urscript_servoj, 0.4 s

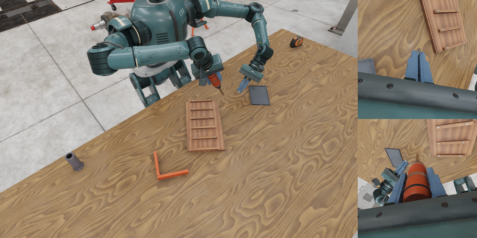R joints 113 35 -103 102 -58 63 -84, 442 -34 268, 0 46 -89, -57 -73 -38, 36. L joints 65 60 -81 103 -67 54 -34, 437 162 86, 1 -68 -73, -88 -36 32, 2. Torso joints 347. Base. Camera 920 -545 851, -54 36 -76, 62 78 -7
servoj([1.9770, 0.6162, -1.7942, 1.7853, -1.0204, 1.0970, -1.4660]) # right
rq_move(171) # right
servoj([1.1377, 1.0553, -1.4146, 1.7919, -1.1655, 0.9474, -0.5932]) # left
rq_move(251) # left
set_torso([0.347])
set_base([0.000, 0.000, 0.0000])

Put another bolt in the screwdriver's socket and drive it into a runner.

servoj([1.9726, 0.4867, -1.7981, 1.7545, -1.0389, 1.0258, -1.3806]) # right
rq_move(255) # right
servoj([1.0216, 1.0156, -1.3153, 1.7877, -1.0670, 0.8858, -1.0792]) # left
rq_move(254) # left
set_base([0.000, 0.000, -0.0001])
